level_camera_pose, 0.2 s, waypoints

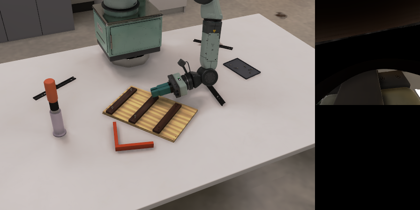R 7 835 1121, -94 19 -27, 28 0 -96, 6. Camera 884, 1 63 78, 100 -2 0
R502709530406519473528500404006

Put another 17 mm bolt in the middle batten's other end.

R502709530406519473528500404000
